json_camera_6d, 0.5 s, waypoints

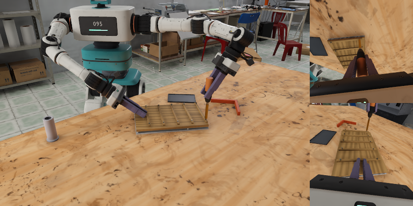R -52 47 1097, 81 55 20, -9 45 -89, 12. L 211 -39 1006, -48 82 31, 19 44 -88, 30. Base. Camera 580, 0 -89 -45
{"right": {"position": [-0.052, 0.047, 1.097], "rotation": [0.574, -0.706, -0.415, -0.088, 0.450, -0.889], "gripper": 0.012}, "left": {"position": [0.211, -0.039, 1.006], "rotation": [0.857, 0.362, 0.366, 0.187, 0.443, -0.877], "gripper": 0.030}, "base": [0.000, 0.000, 0.000]}

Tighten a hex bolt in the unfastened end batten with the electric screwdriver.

{"right": {"position": [-0.053, 0.059, 1.106], "rotation": [0.598, -0.690, -0.407, -0.082, 0.453, -0.888], "gripper": 0.012}, "left": {"position": [0.212, -0.031, 1.009], "rotation": [0.855, 0.365, 0.369, 0.186, 0.448, -0.874], "gripper": 0.000}, "base": [0.000, 0.000, 0.000]}
